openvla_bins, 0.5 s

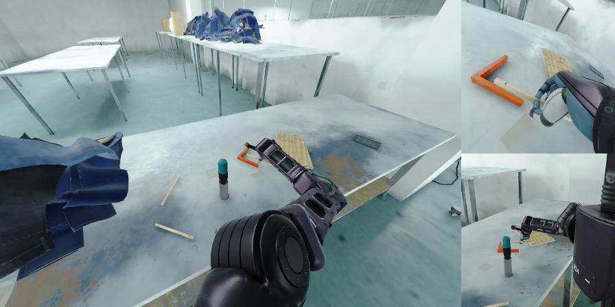R 156 35 805, -16 65 74, 60 -53 60, 0, tips 15 31 90, 16 46 92, 5 37 55, -8 35 49, -18 34 44. Base. Head -70 39. Camera 606, 0 -78 -63

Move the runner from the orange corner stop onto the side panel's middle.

126 128 128 128 128 128 0 128 128 128 128 128 128 128 128 128 128 128 128 128 128 128 110 110 128 128 128
